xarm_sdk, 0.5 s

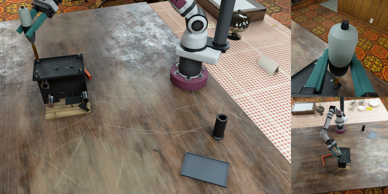R 408 -486 325, 87 -15 -46, -17 -99 0, 36. Camera 1024 250 795, -68 -31 -66, -42 91 1
arm.set_servo_cartesian([408.0, -486.0, 324.6, -179.7, -62.4, -9.8])
arm.set_gripper_position(386)

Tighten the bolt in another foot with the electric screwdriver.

arm.set_servo_cartesian([409.0, -485.8, 318.5, -180.0, -62.2, -9.6])
arm.set_gripper_position(0)
